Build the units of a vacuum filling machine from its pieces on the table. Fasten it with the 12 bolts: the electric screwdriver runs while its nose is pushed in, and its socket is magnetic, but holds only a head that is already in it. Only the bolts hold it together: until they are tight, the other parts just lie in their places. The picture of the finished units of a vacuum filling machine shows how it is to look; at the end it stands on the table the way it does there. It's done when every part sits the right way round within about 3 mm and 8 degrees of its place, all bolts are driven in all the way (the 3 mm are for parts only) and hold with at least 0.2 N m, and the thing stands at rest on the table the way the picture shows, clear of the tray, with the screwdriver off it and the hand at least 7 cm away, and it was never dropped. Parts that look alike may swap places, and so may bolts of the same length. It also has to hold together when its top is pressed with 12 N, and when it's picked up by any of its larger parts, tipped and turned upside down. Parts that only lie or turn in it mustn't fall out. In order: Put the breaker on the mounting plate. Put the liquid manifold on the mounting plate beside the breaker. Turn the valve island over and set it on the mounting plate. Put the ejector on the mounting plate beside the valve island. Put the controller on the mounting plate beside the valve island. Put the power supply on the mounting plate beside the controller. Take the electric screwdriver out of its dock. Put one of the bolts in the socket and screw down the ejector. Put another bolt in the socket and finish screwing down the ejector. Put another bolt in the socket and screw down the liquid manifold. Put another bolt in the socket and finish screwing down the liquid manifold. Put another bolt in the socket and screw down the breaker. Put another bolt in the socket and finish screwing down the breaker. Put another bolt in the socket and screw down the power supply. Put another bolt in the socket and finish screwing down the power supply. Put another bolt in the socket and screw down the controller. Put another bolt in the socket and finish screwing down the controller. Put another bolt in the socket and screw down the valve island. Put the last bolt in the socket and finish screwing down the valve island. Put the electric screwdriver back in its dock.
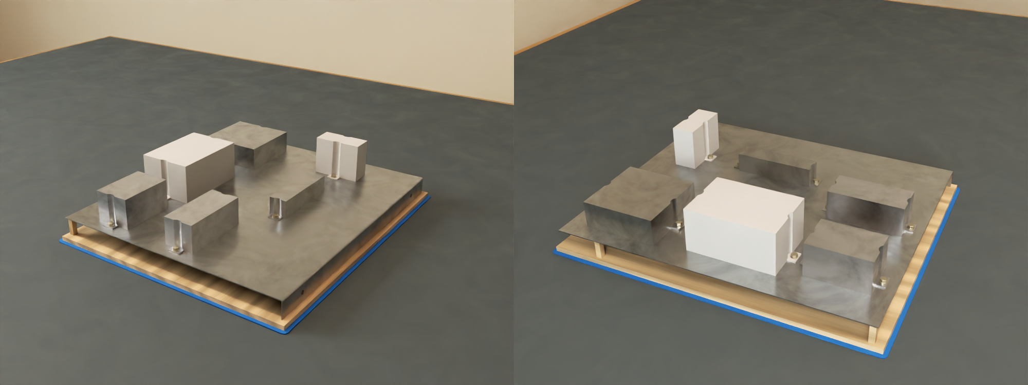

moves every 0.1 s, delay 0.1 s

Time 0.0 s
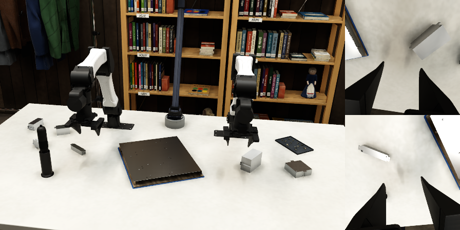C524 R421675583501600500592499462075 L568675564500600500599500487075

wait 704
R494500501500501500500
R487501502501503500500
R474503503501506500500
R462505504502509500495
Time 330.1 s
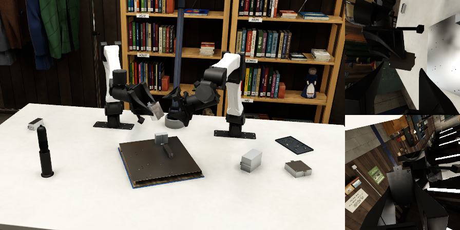C524 R489643570579495440558475578040 L497639573410539517539592495075

L487506503
L487507502
L487506502
L488505502
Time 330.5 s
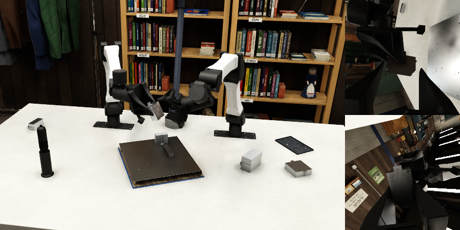C524 R489643570579495440558475578040 L492642574410539517539592495075

L488505501
L490504501500500499500
L492504501
L494503501
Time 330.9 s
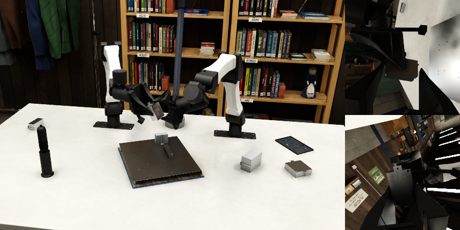C524 R489643570579495440558475578040 L488643574410540518540592495075

hold
hold
hold
L499502500500500500460
L499502499500500500460
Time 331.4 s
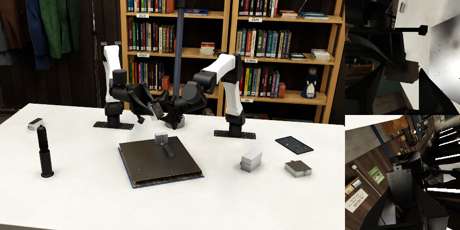C524 R489643570579495440558475578040 L487643574410540518540592495075

L499501499500500500460
hold
L500500500
L500501500500499500460
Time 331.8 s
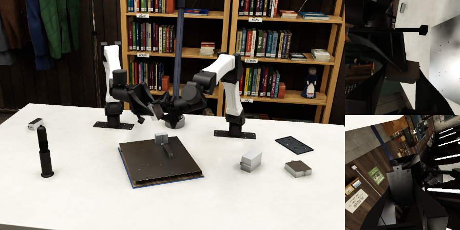C524 R489644570580495440558475578040 L487644574410540517540592495060

R500489499495500498500 L500501500500500500490
L500501499500500500490
L499500500500500500490
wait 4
L500500500
hold
hold
hold
R500490499496500498500
R500494500498500499500 L500498501500501501500
R500497500499500499516 L499497501500501502500
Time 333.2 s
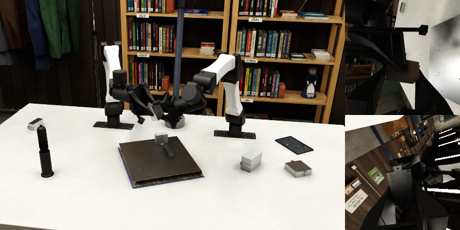C524 R489644570580495440557475578040 L487644574410540517540592496060

R500500500500500500500 L499496502
R501501500500500500500 L500495502
hold
hold
R500500500500500500500
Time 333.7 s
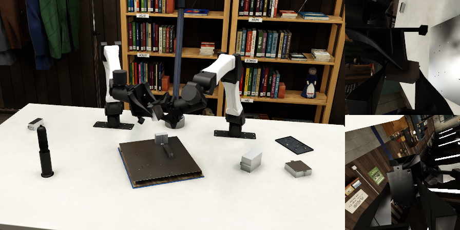C524 R489644570580496440557475578056 L487644574410540517540592496060

hold
L499495502
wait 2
L499495501500501503500
hold
L499494502
hold
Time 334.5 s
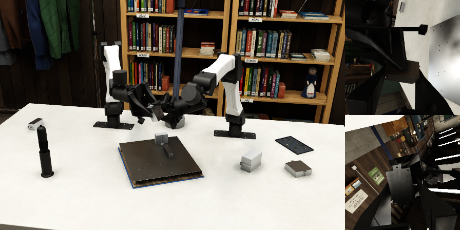C524 R489644570580496440557475578056 L487644574410540517539592495060

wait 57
R498500501 L501493500499501502500
R495500503 L504491497496500502500
R490500507 L506487492492499502500
R484501512 L509484484487498502500
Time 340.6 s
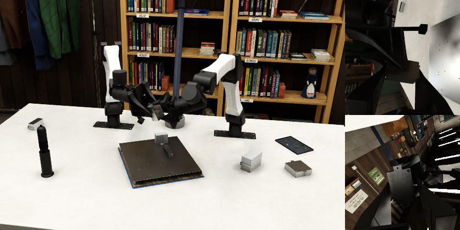C524 R488644571580495440558475578056 L488643573410540515540591493060

R476504511501502501500 L511483479483498502500
R467508501502507503500 L510485478480498501500
R459513489504511506500 L506490479479499499500
R453516481506514507500 L503495478479500497500
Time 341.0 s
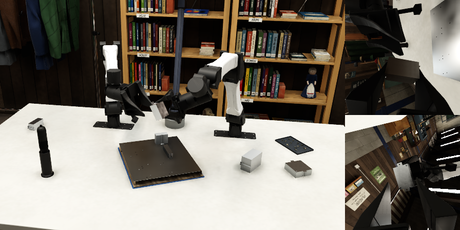C524 R478646573576498435563476574056 L492640565410544502542587475060

R450519478507516508500 L501499479479502495500
R448520479507517509500 L499503479479503494500
R447520482508517509500 L498506479480504493500
R446519485508516509500 L497508480480504493500
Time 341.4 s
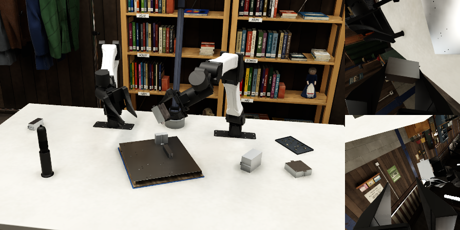C524 R460653565561512421579478557056 L493641557415551491549573453060

R445519488509516509494 L496510481481505492500
R443519492509515509500 L496512482481506491500
R443519496510515509500 L495514483482507490500
R442519500510514508500 L494517484483508490500
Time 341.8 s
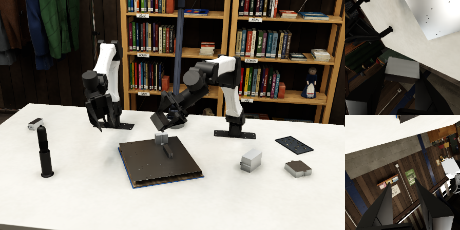C524 R439660560541527413591482538050 L493647550422560483554553435060

R442519504511514508500 L492519485484509489500
R443519508511513508500 L491521487485509489500
R444519511512513508500 L489523489485510489500
R445517515513513507500 L487525491486511488500
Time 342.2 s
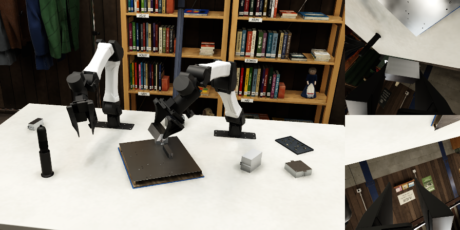C524 R417667562522543412598489519050 L491656545431569479554530421060

R445516519513512507496 L485527493487512488500
R446515523513511506500 L485529496489513488500
R449515526514511506500 L483533501491514487500
R451514530514511505500 L479539508493515487500
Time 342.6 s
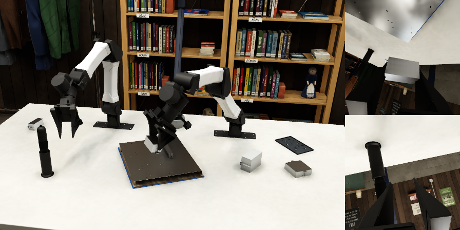C524 R397673569504558419600496502046 L487668544441578479544509411060

R452513533514510504500 L478542512495514488500
R454512535515509503500 L481540511497511491500
R455510536515509503500 L486533507497508495500
R455509538515508503500 L490523503
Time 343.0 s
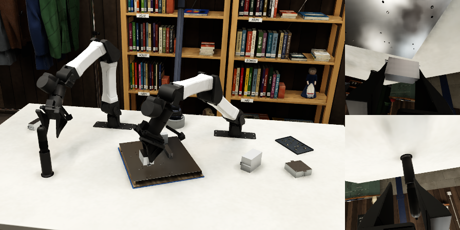C524 R379678580491572431599502489046 L481684549452586484530499404060

R457509540515508502500 L495515499498502500500
R460509542515507500500 L496506497
R462508544516507499500 L497501497
R465507546515506499500
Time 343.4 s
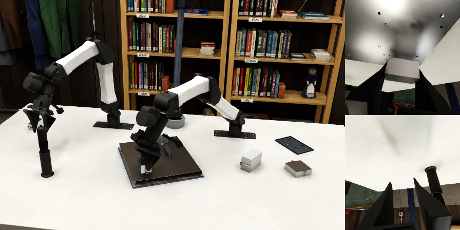C524 R363681595483583448598507479046 L480690549453587485527498404060

R466507548515505498500
R468507550515505497500
R471505551515505496500
R475504553514504495500
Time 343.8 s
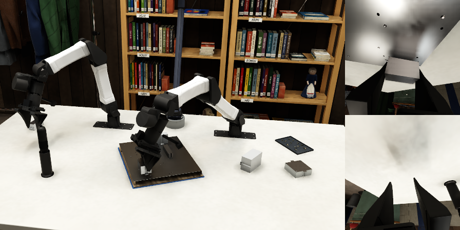C524 R350683613482592466596509474046 L480691549453587485527498404060

R479502554513504494500
R481502555513503493500
R483502556513503492500
R485502559512502491500
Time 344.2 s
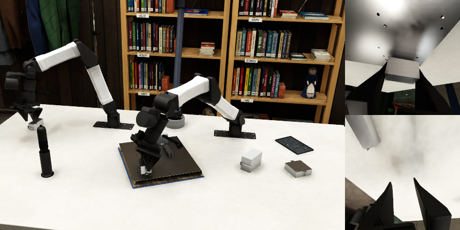C524 R342684633488598483595507470046 L480691549453587485527498404060

R488503559511502490500
R492506555509502490500
R496512543507501492500
R498517525
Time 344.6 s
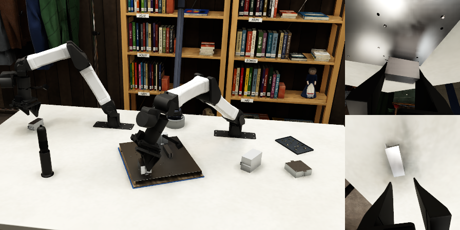C524 R337686654499600497595500468046 L480691549453587485527498404060

R499518510
R500514502
R500508500
hold
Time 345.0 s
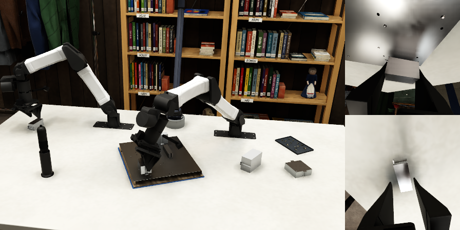C524 R337691657502600499595498468046 L480691549453587485527498404060

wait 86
L497497497499500502500
L497498496
L497500497
L497502497499499502500
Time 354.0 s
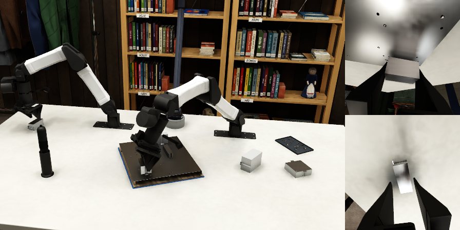C524 R337692657502600499595498468046 L480691549453587485528499404060

L497502497
L497500497
L497498497499500503500
L498499497
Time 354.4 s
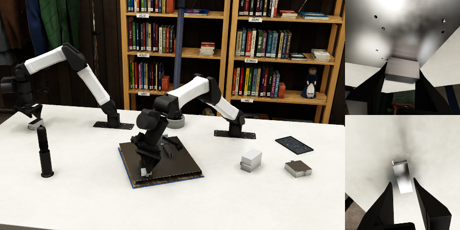C524 R337692657502600499595498468046 L480693549453587485528499404060

L497498497
hold
L497496498499499502500
L497497500499497501500
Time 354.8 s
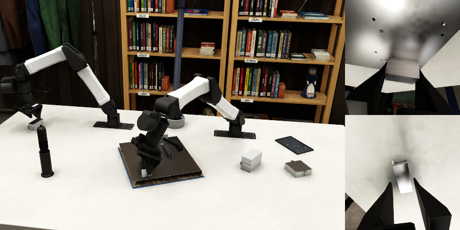C524 R337692657502600499595498468046 L480694549452587485529500404060

L498498500
L501500500500499500500
L502501500500502499500
L502501500500504499500
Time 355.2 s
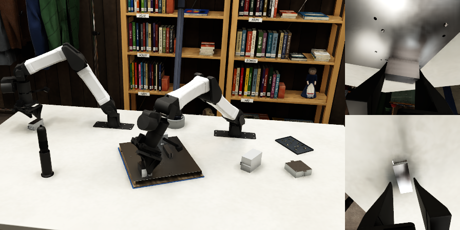C524 R337692657502600499595498468046 L480694549453587485530499405060

L503501500501505499500
L502501500501504499500
L502500501501501499500
L500500502500498499500
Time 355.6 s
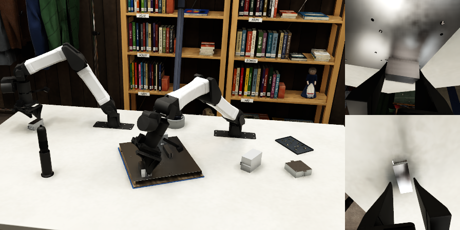C524 R337692657502600499595498468046 L480694549452587487526500403060

L500500502500497499500
L501500501499496499500
L502501500500498499500
L503502499500500499500
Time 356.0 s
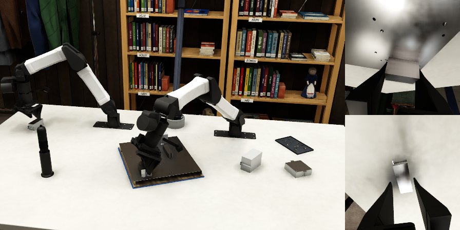C524 R337692657502600499595498468046 L480694549453587485529499404060

L502501501501501500500
L502501501
hold
hold
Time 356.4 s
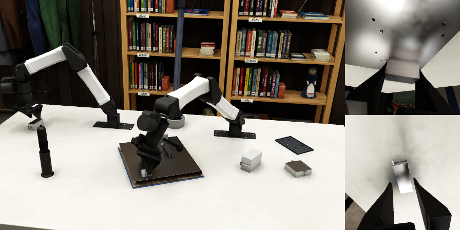C524 R337692657502600499595498468046 L480694549453587485528499404060

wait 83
L502501501500500499515
L501500501500500500509
L500499500
hold
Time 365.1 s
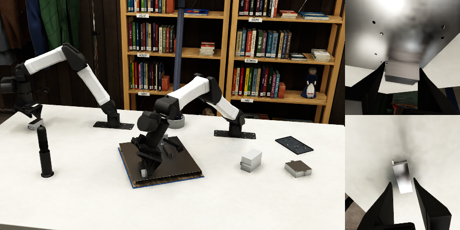C524 R337692657502600499595498468046 L481695549453587486528500404069

L499498499
hold
hold
hold
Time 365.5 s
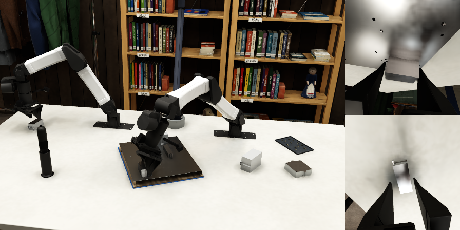C524 R337692657502600499595498468046 L480694549453587485528499404069

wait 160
R500502500
R500505499
R500509498501501500500
R500511498
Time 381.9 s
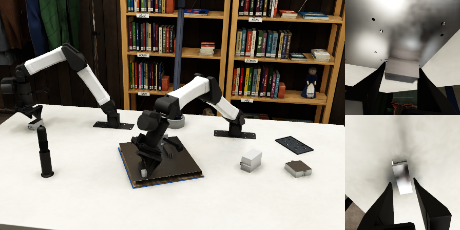C524 R337693657502600499595498468046 L480694549453587485528499404069

R500513499501500500500
R500514500
R500514500
R500513500
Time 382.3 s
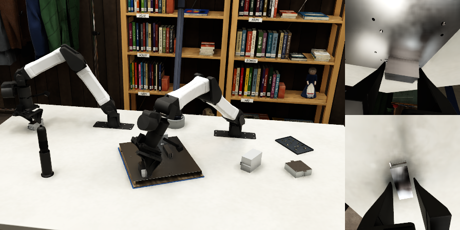C524 R337698657502600500595498468046 L480694549453587485528499404069

R500509500
R501507500
hold
R500502500
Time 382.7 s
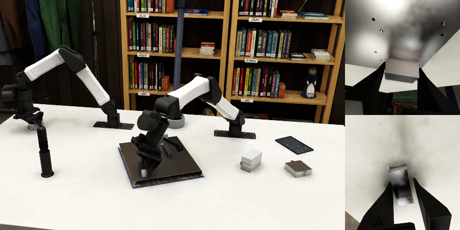C524 R338701657502600500595498468046 L480694549453587485528499404069

hold
R499500500501500501460
R499500500501500501460
R500500500500500500460
R501500500500500500470
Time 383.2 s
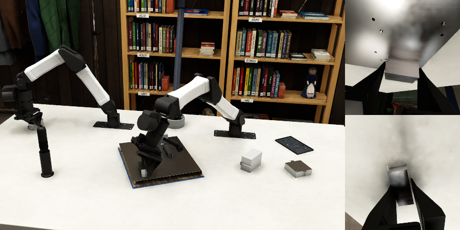C524 R337701657501600500595499468030 L480694549453587485528499404069

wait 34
R500500500
hold
hold
hold
hold
hold
hold
hold
hold
hold
hold
hold
hold
R500499500
R501497500 L502497500
R501493501 L503494501
R500486501 L506489502
R501480496499500500500 L508484503
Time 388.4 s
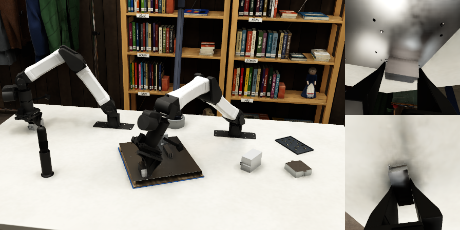C524 R338700657501600500595499468030 L481693549453587485529499404069

R506480480497500499500 L510478503
R510484463496500499500 L509472505500502500496
R514489451495500498500 L508465508498505500500
R517493448494500498500 L506460513497509500500
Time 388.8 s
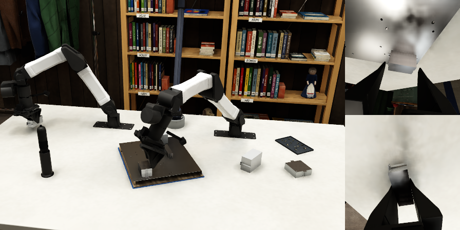C524 R340694648502600496595497468030 L484684551452587486527499404065

R520495447494499497500 L508463517495513500500
R523495447494499496500 L509468522494516500494
R526495449494499496500 L509471525493518500500
R530496451494499495500 L510473527493519499500
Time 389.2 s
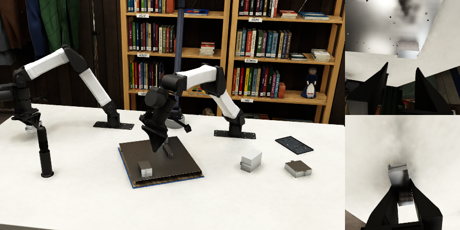C524 R347692628506599488595490470030 L487671557450586488510492401059

R534495453494499495500 L510474527492519499500
R537495454495500494500 L511476527492519500494
R540495456496500493500 L512477527492519500500
R542495458496499493500 L512478528492519500500
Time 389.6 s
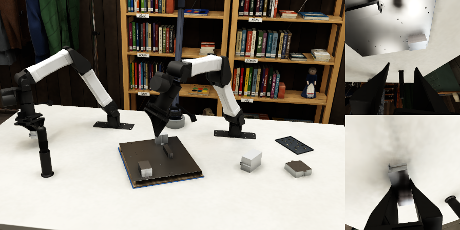C524 R360691610513597481594482472030 L490661567448585492486482403053

R544495459496499493500 L513479529492519501500
R545494462496499492500 L513480529492518501496
R547493464497499491500 L514482530492518501500
R548492466497498491500 L514483529492518501500
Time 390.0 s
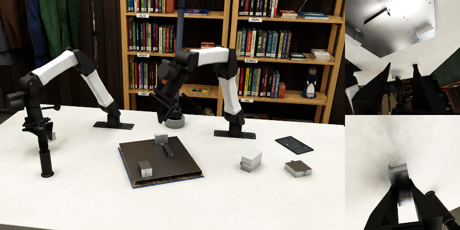C524 R376690595522595477593472475030 L495653577446584495464471411049

R550492468498498491500 L515485529492519501500
R552492471499498491500 L515487528491519501500
R554490475499499490500 L516490528491519501500
R555488478500499490500 L516492528491518501500
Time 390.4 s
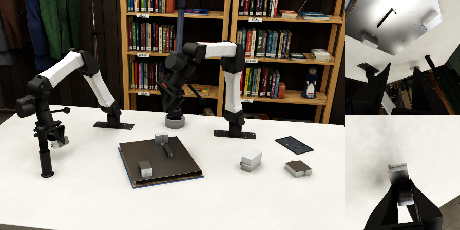C524 R394688584533591476590462478030 L500648588444583499444461426049

R557488482500498489500 L517493528492518502500
R557488485501498489500 L517493529492518502500
R558487488502498489500 L518494530491518502500
R558486491503498489500 L517496530491518502500
